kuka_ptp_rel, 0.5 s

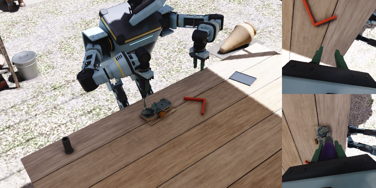R joints 118 41 -72 116 -83 107 156, 441 -178 202, -3 -2 -100, -99 -17 4, 36. L joints 119 45 -78 112 94 -101 -13, 472 198 182, 0 0 -100, -99 -16 0, 39. Torso joints 359. Base. Camera 1668 -934 1288, -68 40 -62, 56 82 -8

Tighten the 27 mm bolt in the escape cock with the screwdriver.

R: PTP_REL {A1 1.15, A2 0.99, A3 -3.45, A4 1.03, A5 -0.93, A6 -3.69, A7 -0.20}
R: GRIP(26.5)
L: PTP_REL {A1 -0.72, A2 0.05, A3 -0.44, A4 0.00, A5 -0.52, A6 0.55, A7 -0.14}
SET_torso({t1 5.2})
